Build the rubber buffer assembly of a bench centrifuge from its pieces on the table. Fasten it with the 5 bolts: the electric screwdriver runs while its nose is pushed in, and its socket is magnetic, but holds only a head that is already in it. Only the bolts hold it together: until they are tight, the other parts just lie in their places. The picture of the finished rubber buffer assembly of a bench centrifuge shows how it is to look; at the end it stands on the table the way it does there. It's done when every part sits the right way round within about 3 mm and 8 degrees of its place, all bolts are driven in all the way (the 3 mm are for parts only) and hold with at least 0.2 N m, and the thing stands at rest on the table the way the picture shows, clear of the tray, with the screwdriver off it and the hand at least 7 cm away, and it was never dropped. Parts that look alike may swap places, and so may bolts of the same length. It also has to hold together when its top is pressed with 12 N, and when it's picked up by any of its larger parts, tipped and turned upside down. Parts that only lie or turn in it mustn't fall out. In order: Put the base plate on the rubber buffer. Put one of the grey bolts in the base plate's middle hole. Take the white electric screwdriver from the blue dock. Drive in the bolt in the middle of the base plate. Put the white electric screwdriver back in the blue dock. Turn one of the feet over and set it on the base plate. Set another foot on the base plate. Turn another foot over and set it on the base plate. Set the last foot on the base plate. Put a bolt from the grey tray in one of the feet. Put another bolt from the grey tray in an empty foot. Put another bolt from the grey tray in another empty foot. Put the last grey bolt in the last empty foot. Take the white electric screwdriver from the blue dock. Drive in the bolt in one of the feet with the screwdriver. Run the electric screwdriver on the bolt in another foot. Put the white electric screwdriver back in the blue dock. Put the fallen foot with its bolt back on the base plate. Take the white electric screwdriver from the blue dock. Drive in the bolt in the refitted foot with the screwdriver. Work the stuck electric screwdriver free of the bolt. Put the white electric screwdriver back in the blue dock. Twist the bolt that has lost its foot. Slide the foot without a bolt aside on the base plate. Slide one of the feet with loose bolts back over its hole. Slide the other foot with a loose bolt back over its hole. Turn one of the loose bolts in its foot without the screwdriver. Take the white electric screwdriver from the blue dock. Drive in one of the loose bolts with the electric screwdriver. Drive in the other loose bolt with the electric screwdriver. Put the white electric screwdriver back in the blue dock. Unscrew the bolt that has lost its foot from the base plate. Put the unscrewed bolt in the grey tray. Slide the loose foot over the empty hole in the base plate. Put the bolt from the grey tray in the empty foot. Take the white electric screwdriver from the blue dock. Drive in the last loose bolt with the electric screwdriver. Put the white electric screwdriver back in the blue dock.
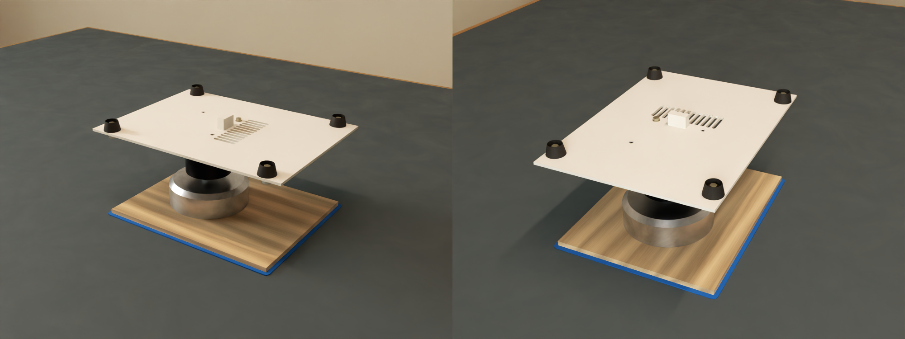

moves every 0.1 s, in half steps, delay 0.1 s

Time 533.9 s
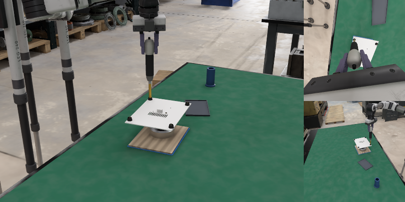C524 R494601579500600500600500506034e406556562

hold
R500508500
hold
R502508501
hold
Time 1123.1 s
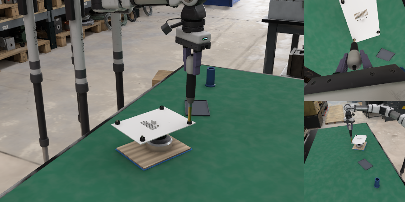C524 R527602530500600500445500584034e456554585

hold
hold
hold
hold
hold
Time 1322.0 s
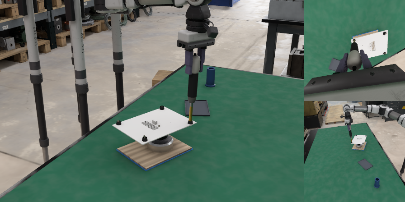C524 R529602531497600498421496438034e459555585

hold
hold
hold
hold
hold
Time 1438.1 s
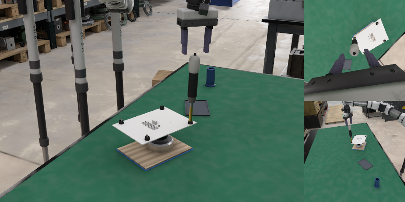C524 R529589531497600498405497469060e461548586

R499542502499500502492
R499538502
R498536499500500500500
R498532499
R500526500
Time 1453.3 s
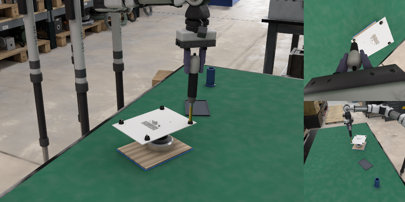C524 R528602531497600498405496469034e458554585

hold
hold
hold
hold
hold
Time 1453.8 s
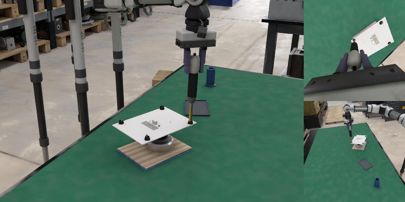C524 R528602531497600498405496469034e458554585

hold
hold
hold
hold
hold
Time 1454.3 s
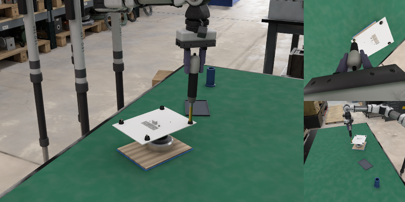C524 R528602531497600498405496469034e458554585

R500502500
R500506500
R499510502
R500516500
R500518500
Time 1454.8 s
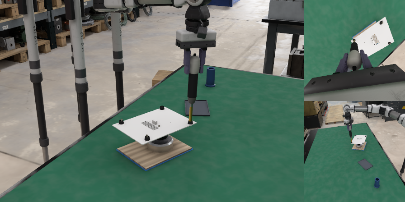C524 R528603531497600498405496469034e458554585

R500518500
R500518500
R500520500
R498524499
R497526498501500498500
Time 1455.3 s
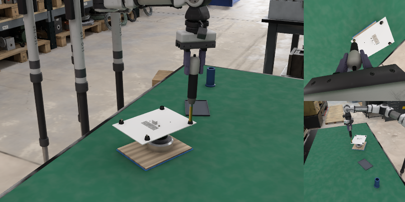C524 R528603531497600497405496469034e458554585

R495528496
R495530496502500497500
R492532497
R492534497502500497500
R490534497502500497500
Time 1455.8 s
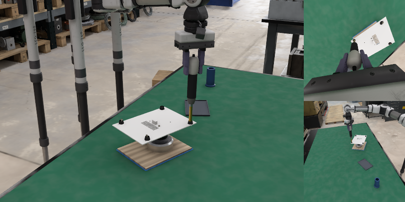C524 R528603531499600497405498469034e456555585

R488536496504500495500
R488538496
R486538495504502495500
R486540495504502495500
R485540494504502495500
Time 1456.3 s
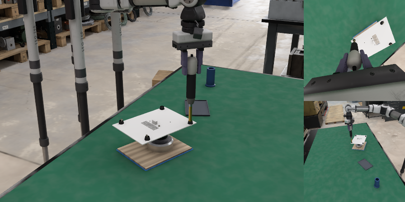C524 R527603531501600498405500469034e454555585

R483540492505500494500
R482540491505500494500
R482542491505502494500
R480542490503502492500
R479542492
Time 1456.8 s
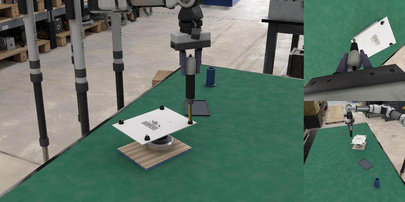C524 R526603530503600498405503469034e453556585

hold
R482542491505502494500
hold
hold
hold
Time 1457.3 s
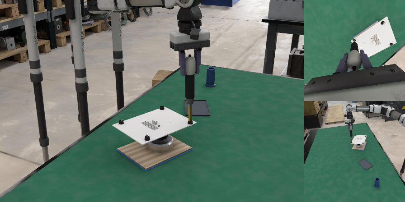C524 R526603530504600499405503468034e453556585

hold
hold
hold
hold
hold
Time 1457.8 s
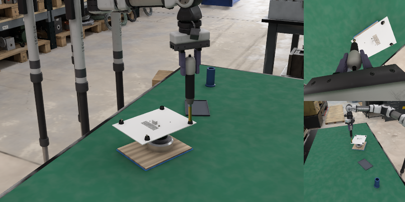C524 R526603530504600499405503468034e452556585

hold
hold
hold
hold
hold
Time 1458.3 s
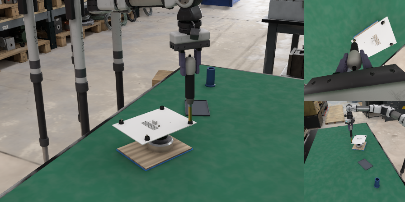C524 R526603530504600499405503468034e452556585

hold
hold
hold
hold
hold
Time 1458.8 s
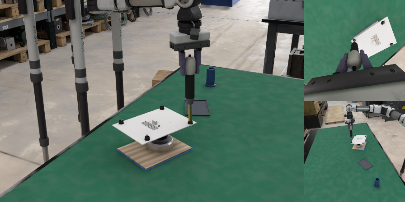C524 R526603530504600499405504468034e452556585

hold
hold
hold
hold
hold
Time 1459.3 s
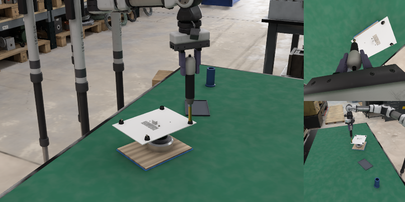C524 R526603530504600499405504468034e452556585

hold
hold
hold
hold
hold
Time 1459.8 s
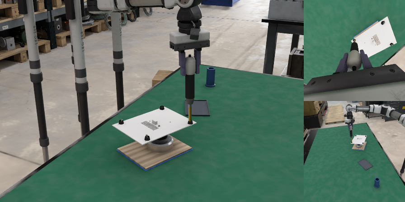C524 R526603530504600499405504468034e452556585

hold
hold
hold
hold
hold
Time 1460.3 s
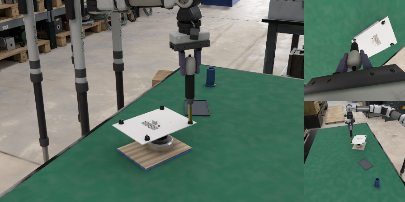C524 R526603530505600499405504468034e452556585

hold
hold
hold
hold
hold
